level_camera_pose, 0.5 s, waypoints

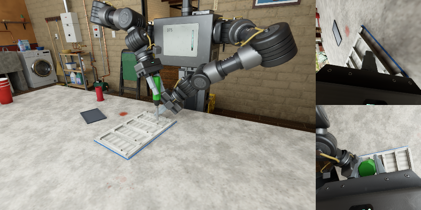R -4 209 628, 36 89 -27, -60 0 -80, 31. L -16 356 721, -69 70 18, 68 71 -18, 0. Base. Camera 388, -1 40 92, 100 3 0
R499552407536589473440500420031 L496589430431570518568571482000 B500500500

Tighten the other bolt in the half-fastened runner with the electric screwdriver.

R499552407536589473440500420000 L496590430432571519568571482000
